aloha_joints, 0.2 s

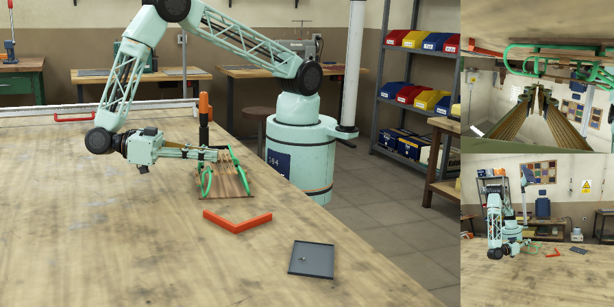R joints 5 61 94 45 103 17, 635 181 117, -65 75 -8, -75 -66 1, 6. Torso joints 9. Base. Camera 1497 1235 547, -64 -71 -30, -75 66 1
[0.093, 1.067, 1.645, 0.785, 1.793, 0.304, 0.03, 0.009, 0.000, 0.000, 0.000]

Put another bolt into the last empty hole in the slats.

[0.094, 1.073, 1.638, 0.783, 1.788, 0.297, 0.00, 0.009, 0.000, 0.000, 0.000]
